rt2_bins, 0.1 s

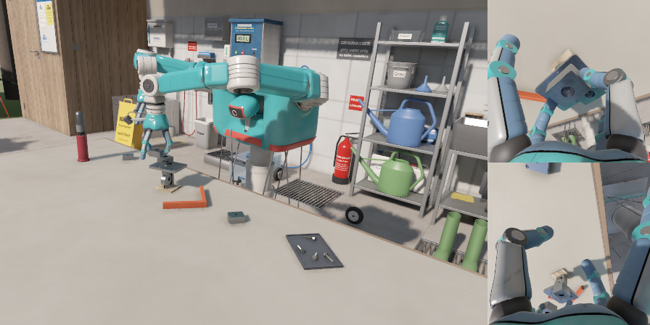R 395 -248 180, 0 1 -100, -58 81 1, 54, tips 0 -33 123, 96 0 109, 0 34 123, -96 0 108. L 500 -1 137, 0 0 -100, 45 -89 0, 39, tips 0 25 123, 75 0 121, 0 -27 123, -81 0 120. Base. Camera 1041 986 470, -66 -69 -31, -73 68 6

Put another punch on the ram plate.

0 128 128 128 128 128 128 146 128 128 128 128 128 128 128 128 128 128 128 128 128 127 122 128 128 128 206 128 128 128 128 128 128 128 128 128 128 128 128 128 128 128
